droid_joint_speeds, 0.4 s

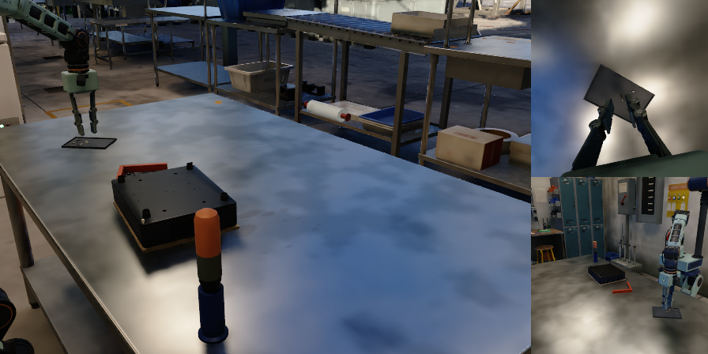R joints -40 55 -10 65 9 61 119, 550 361 56, -1 -1 -100, -100 -2 1, 28. Torso joints 281. Base. Camera 83 -1257 532, 55 74 -38, 80 -59 -1

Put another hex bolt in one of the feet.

[-0.04, 0.11, 0.01, -0.11, 0.01, 0.00, 0.05, 0.80, 0.000, 0.000, 0.000, 0.000]
